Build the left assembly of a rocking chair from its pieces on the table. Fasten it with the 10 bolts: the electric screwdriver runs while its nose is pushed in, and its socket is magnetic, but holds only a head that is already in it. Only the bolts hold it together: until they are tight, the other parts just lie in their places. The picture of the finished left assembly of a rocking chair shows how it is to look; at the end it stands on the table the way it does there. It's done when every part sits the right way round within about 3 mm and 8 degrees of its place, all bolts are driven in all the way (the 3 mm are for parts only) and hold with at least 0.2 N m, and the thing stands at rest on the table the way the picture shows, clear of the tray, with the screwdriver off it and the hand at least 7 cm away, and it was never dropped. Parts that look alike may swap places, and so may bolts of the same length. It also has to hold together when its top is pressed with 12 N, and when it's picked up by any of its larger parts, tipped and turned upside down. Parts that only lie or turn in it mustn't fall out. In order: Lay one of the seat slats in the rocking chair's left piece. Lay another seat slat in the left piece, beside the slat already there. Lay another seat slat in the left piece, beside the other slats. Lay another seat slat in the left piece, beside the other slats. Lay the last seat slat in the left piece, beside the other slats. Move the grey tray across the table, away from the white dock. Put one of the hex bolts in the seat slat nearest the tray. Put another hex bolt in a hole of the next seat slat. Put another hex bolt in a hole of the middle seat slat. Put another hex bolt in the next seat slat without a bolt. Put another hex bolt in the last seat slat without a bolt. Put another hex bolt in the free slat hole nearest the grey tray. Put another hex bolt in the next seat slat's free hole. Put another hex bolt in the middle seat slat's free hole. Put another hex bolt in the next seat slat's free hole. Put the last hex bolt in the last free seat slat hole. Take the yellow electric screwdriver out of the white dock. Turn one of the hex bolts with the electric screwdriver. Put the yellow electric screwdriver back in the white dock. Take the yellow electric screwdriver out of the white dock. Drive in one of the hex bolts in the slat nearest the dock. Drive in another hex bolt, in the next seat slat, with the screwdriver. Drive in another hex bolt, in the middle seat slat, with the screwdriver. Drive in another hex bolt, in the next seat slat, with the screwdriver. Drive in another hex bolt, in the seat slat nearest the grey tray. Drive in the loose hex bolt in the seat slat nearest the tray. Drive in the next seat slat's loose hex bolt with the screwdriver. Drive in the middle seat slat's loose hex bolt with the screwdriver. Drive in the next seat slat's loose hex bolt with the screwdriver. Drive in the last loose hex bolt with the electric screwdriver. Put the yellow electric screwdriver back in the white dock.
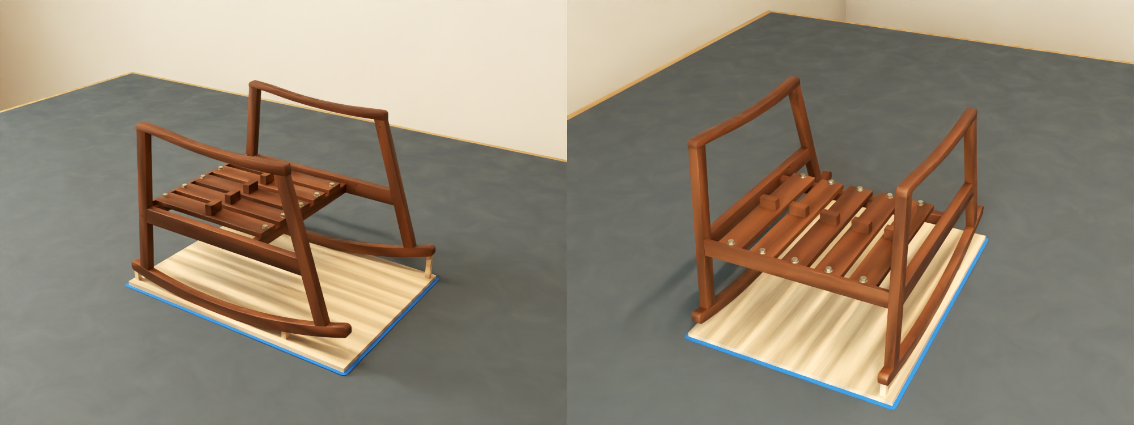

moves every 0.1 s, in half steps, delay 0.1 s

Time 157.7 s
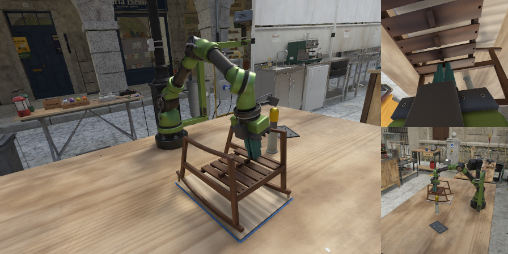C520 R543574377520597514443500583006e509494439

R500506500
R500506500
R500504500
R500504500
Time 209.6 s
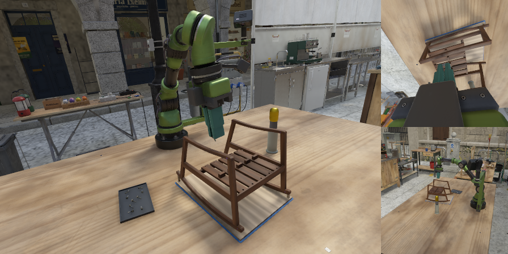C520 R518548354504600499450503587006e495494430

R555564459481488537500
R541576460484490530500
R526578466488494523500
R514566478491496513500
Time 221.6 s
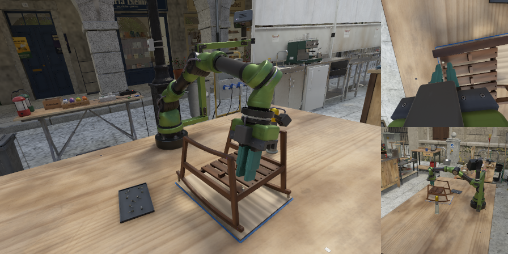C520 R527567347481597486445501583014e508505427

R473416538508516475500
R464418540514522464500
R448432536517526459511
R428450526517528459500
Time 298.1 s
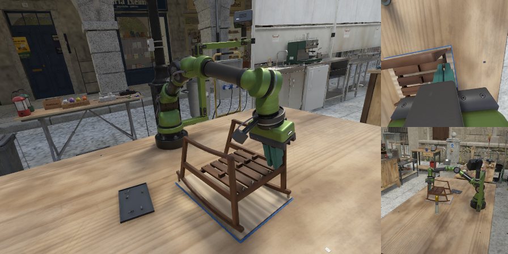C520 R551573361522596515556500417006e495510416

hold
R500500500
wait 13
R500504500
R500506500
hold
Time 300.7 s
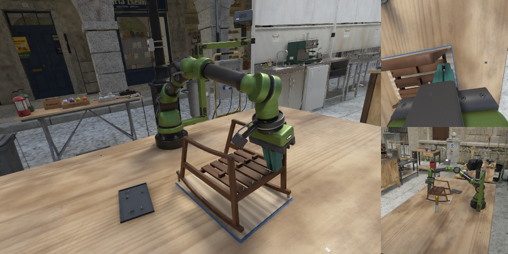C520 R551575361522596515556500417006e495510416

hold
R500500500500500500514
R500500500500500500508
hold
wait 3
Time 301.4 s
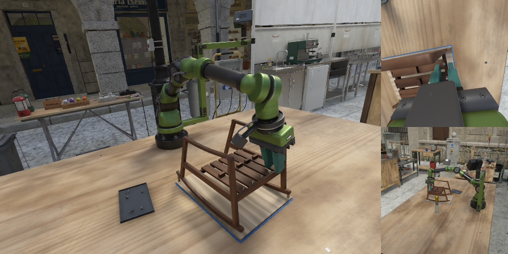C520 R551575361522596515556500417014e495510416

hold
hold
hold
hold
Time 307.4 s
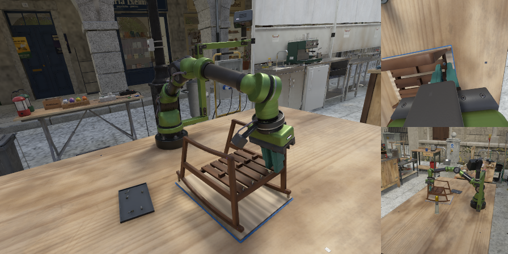C520 R551575361522596515556500417014e495510416

R496480500
R487474504
R474468507496500503500
R452452511491500509500
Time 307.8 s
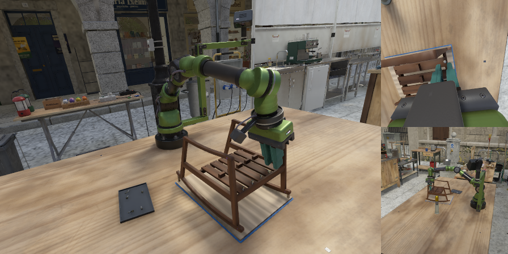C520 R549571362522597515556500417014e493506418

R432438514485500517500
R418432514475500526500
R411432515470500532500
R404440511468500535500
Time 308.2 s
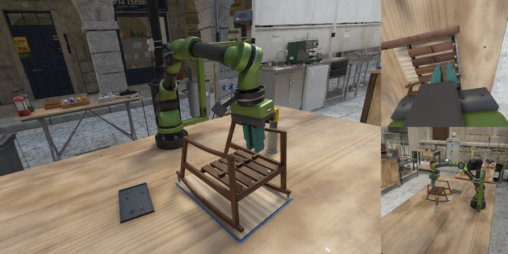C520 R534557364508600500556496418014e487490431

R399450508469500538511
R393456507470500536500
R389462506471500534500
R386478506471500534500
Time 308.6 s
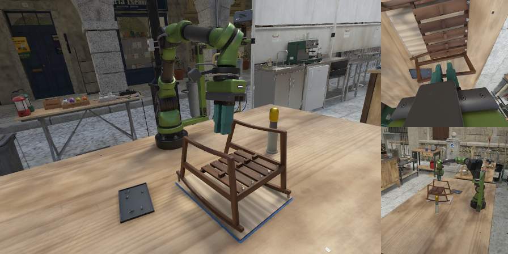C520 R512547366482596477558492419023e482479447

R385494508473498535500
R388508507476498533500
R393522507477498531500
R398536510478498529500
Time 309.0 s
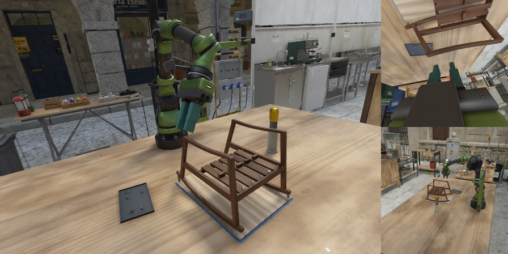C520 R487546368460582459561490421025e477474459

R403546513481496528500
R409554516483496527500
R414558518486498527500
R418564523489498526500
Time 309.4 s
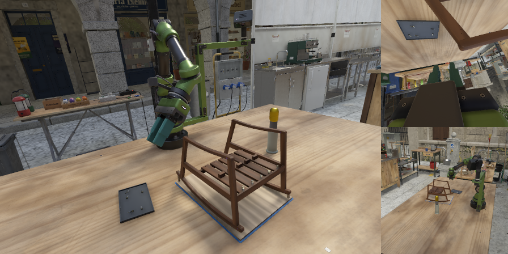C520 R466557371446566448565493424025e476474460

R422568525490498524500
R427570528493498519500
R432572528493498514500
R436578528495498509500
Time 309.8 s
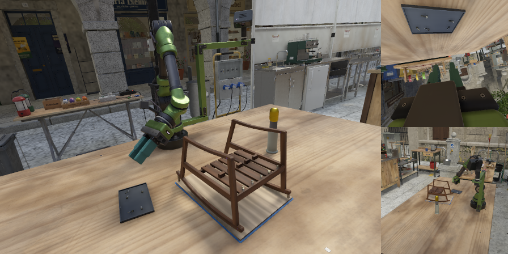C520 R450572377437553443567499426025e478477450

R446580526
R462572521499500502500
R477560515
R487544507
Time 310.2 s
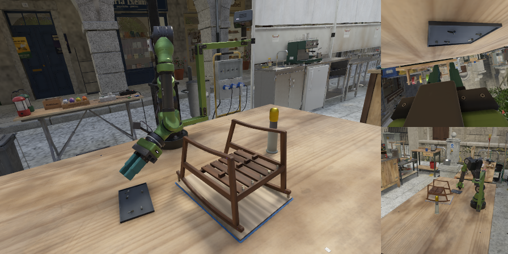C520 R439588382436550442567500426025e480486434

R495530504
R499518502
R500512500
R501508498
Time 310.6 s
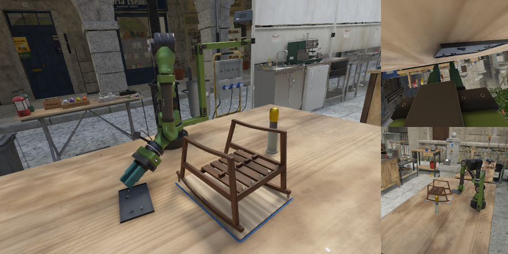C520 R438594383436550442567500426025e481489429

R502508501
hold
R500502500
hold
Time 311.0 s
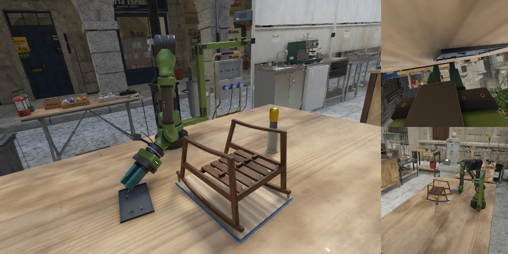C520 R438596383436550442567500426025e481490428

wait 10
R501502498500500500486
R504504497
R505506496
R502506496
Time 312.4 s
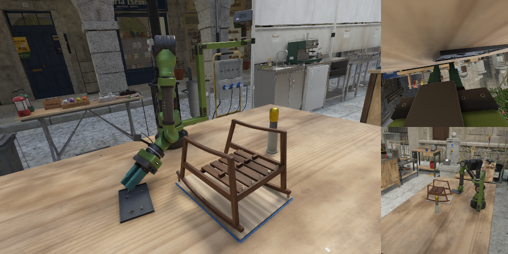C520 R439597382436550442567500426010e481491428

R500506500
R500506500
R500508500
R500510500
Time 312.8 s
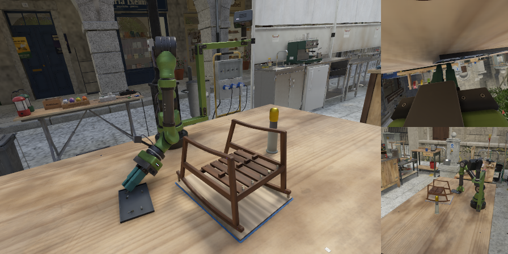C520 R439598382436550442567500426011e482492426

R500508500
R500506500
R500504500
hold
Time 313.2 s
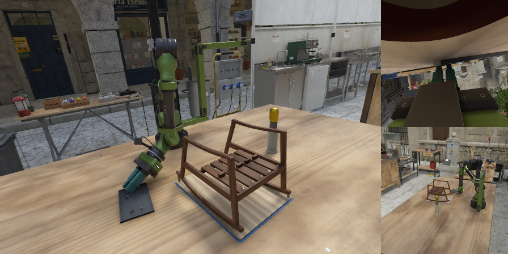C520 R439599382436550442567500426011e482494425

hold
R500502500500500500489
hold
hold
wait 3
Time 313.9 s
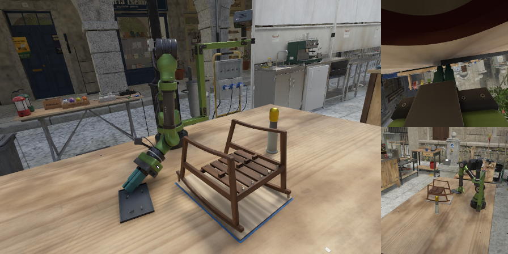C520 R439599382435549442567500426006e482494425

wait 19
R501496498
R503486499501500498500
R511472501498506495500
R529460508490514488500
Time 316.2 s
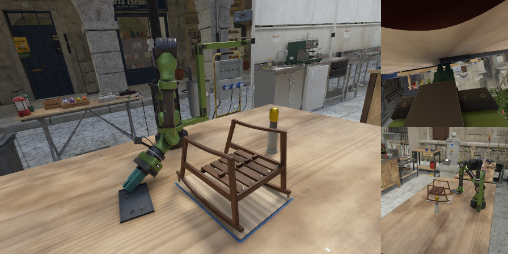C520 R439597382436550442566499425006e481491428

R543456513482524479500
R546458515475534469500
R545464517473540466500
R542468515471542465500
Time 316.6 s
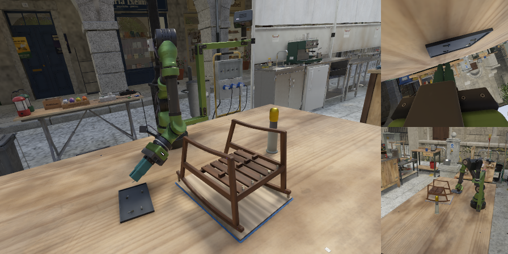C520 R448588385434554448548477415006e481482440

R538470513470542466500
R538470513470542466500
R540468514470542466500
R540470514469542468500
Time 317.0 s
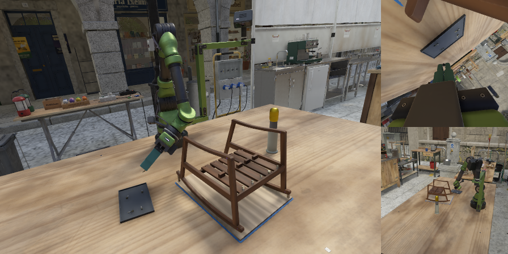C520 R457581388434560456511449415006e480478449

R541472512471544469500
R542472510472544467500
R543472509471544469500
R543472509471544469500
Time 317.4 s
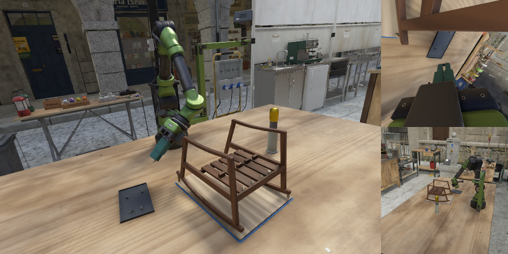C520 R466575391436567463470434431006e479476455

R541474508471544469500
R543474509473546470500
R545476505475546469500
R546480503475546469500
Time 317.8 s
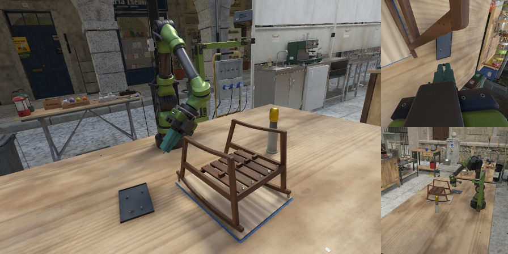C520 R476569392440574470436433463006e478474459

R546482499474548471500
R547482495474548471500
R547486493477548470500
R547488488480548469500
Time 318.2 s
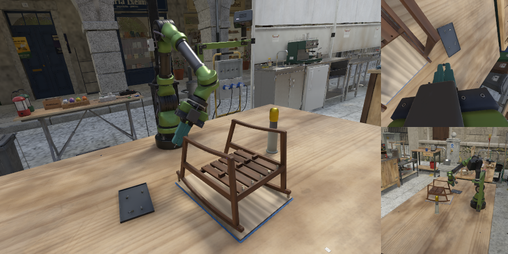C520 R486565392448582475415447502006e479474459

R547492484480550469500
R546496481482550470500
R543502477482550470500
R540508471483552471500
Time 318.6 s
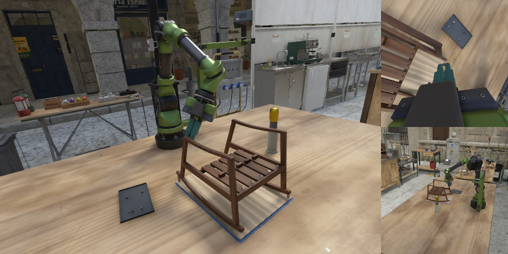C520 R496563388459589480414470541006e480476455

R536514465486552470500
R535518459489550469500
R531520458489544474500
R526524459492534480500
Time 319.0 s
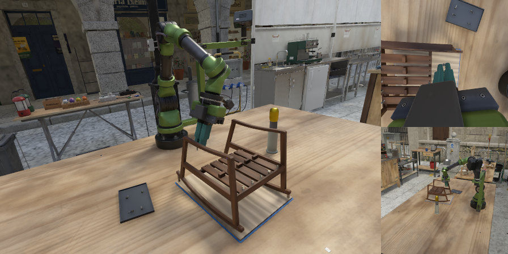C520 R504567380473595485432493573006e483479448

R518524464496520487500
R508520475498510495500e500514473
R503514486
R502510496
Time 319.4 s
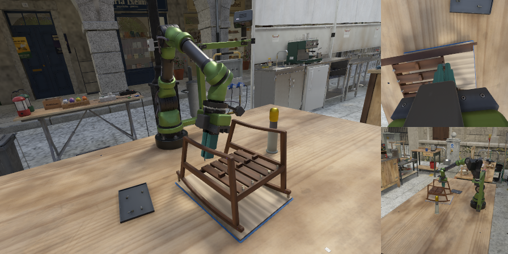C520 R507571374478597486443499582006e484482442

R501508498498500499500
R500508500
hold
R500502500
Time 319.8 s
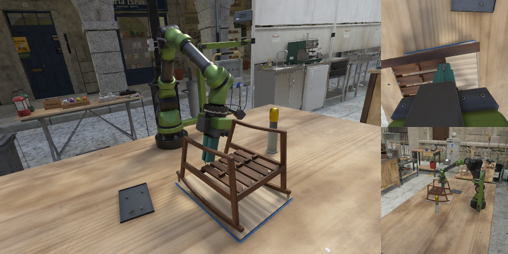C520 R508573374479597485443500582006e484482441

hold
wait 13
R500502500
R499504502
R499506502
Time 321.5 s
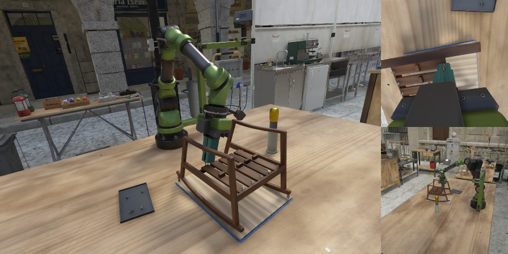C520 R508574374479597485443500582006e484482441

R498504499
R499504497
R499504497
R500504500
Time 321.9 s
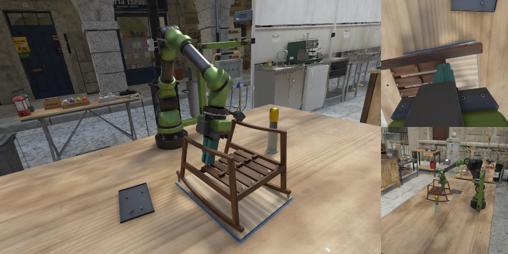C520 R507574373479597485443500582006e484483441

R500504500
hold
hold
hold
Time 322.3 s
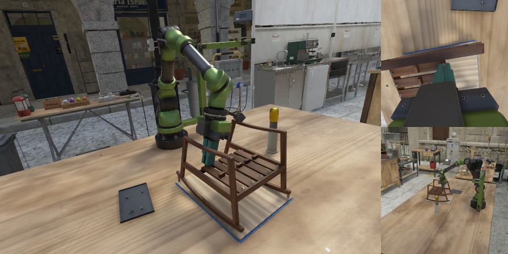C520 R507575373479597485443500582006e484483440

hold
hold
R500502500
R500504500500500500514
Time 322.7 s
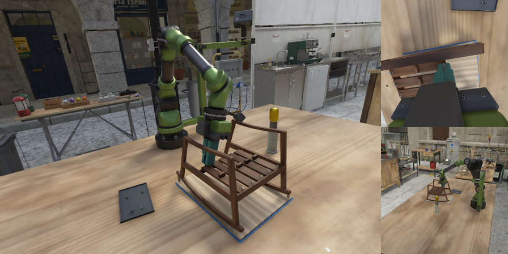C520 R507575373479597485443500582006e484483440

R500502500500500500508
hold
hold
hold
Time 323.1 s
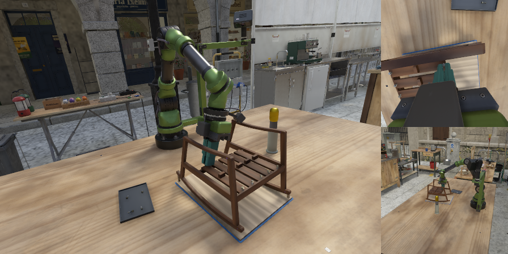C520 R507575373479597485443500582014e484483440

hold
hold
hold
hold
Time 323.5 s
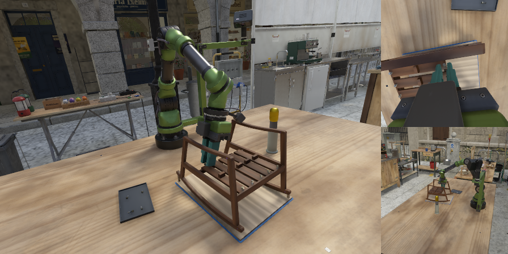C520 R507575373479597485443500582014e484483440

hold
R499500502
hold
hold
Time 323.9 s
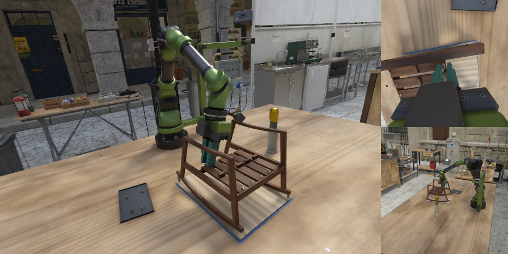C520 R507575374479597485443500582014e484483440

hold
hold
hold
hold
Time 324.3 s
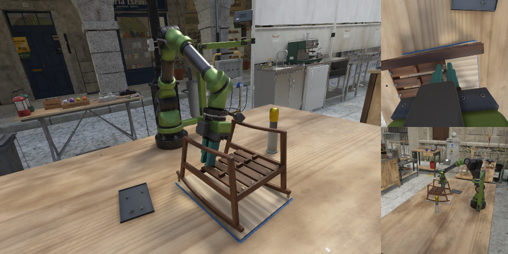C520 R507575374479597485443500582014e484483440

hold
hold
hold
hold
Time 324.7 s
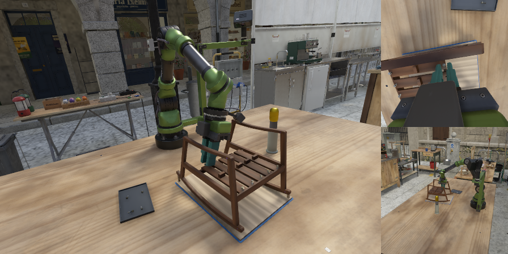C520 R507575374479597485443500582014e484483440

hold
hold
hold
hold
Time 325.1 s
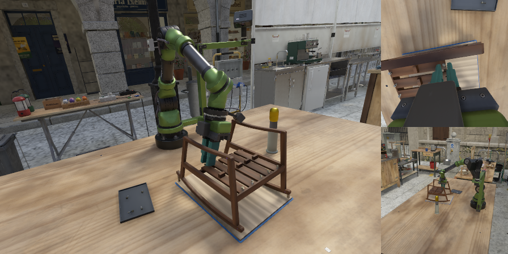C520 R507575374479597485443500582014e484483440

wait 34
R502494501
R502482501
R495470509503498499500
R485462524506498501500
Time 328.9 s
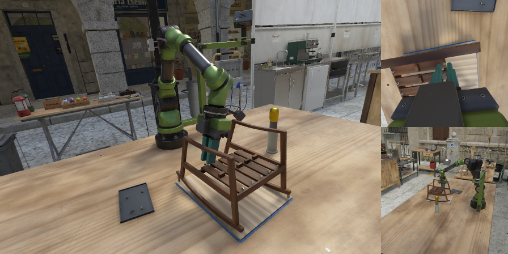C520 R507572374479597486443500582014e483481442

R473454543515494501500
R460444560528488499511
R444442568539480498500
R430450570549474496500
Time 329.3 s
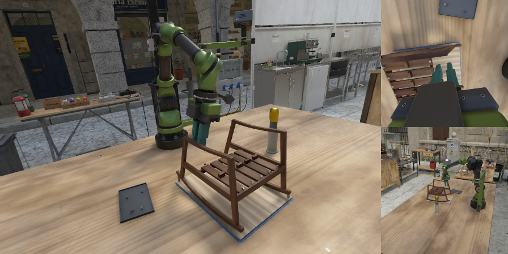C520 R499560386480598502436486575014e478477450

R418474554553472494500
R407500531551470488500
R406528508549468485500
R412548488545468483500
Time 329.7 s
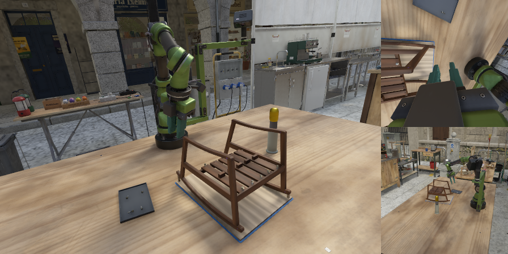C520 R480560394484593533419468549025e473479445

R418558476541470481500
R425560470539470477500
R427564467533468475500e458572411
R427568462531468471500
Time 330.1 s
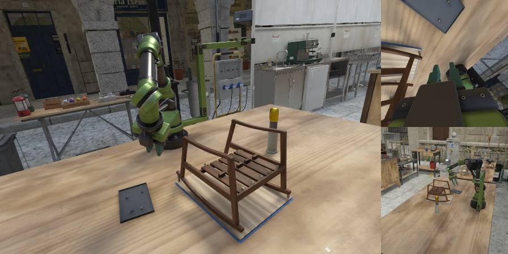C520 R463573387488582556406473520025e465492425

R430568461527470469500
R429568463524470467500
R435562469519474472500
R445554476513482480500
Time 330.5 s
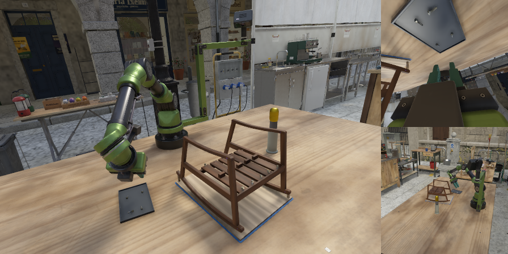C520 R448587380493572569400494496025e457513411

R462542482506490488500
R479532489501496494500
R489522494499498497500
R495514497
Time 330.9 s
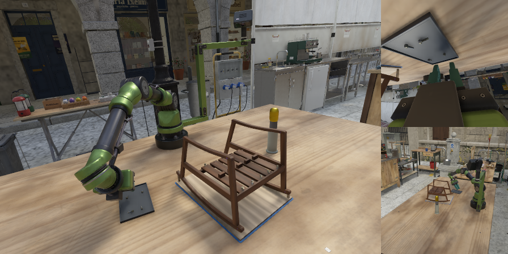C520 R442594377494571571400500492025e454522407

R499510497
R501510498
hold
R500502500
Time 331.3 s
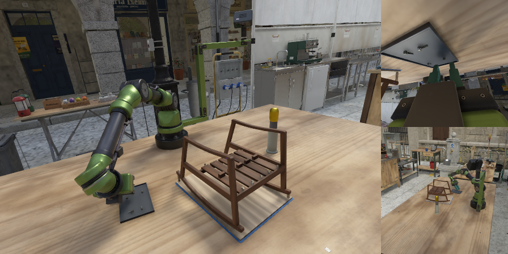C520 R442596377494571570400500491025e454523406

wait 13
R498502499500500500489
R496504500500502500500
R496504500
R497506501
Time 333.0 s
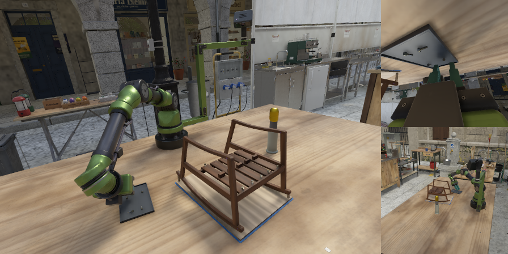C520 R441597377495571570400500492017e454524406

R499508502
R500508500
R500508500
R502508501
